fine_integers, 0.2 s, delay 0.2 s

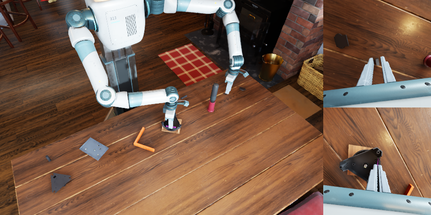R 581 50 61, 5 -3 -100, 76 -65 5, 2. L 507 565 44, 0 -1 -100, 48 -88 0, 23. Base. Camera 1318 -409 1220, -58 31 -75, 49 87 -2
58051,5048,6071,28100,13031,515,192,50741,56519,4383,30411,7689,-48,2272,0,0,0

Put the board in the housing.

58156,5026,5782,28099,13032,512,333,50756,56507,4384,30412,7689,-48,2272,4,-6,-3
